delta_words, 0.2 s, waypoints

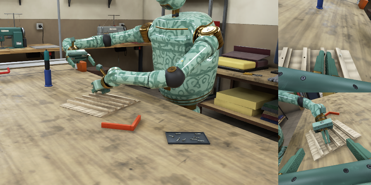R -302 274 1572, 54 40 -74, -81 0 -58, 110. L -225 393 1462, -57 51 65, 75 0 66, 6. Base. Camera 439, 0 26 96, 100 -2 0

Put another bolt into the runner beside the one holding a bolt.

R right 0 open 1 L down 2 away 1 close 6 B500500500
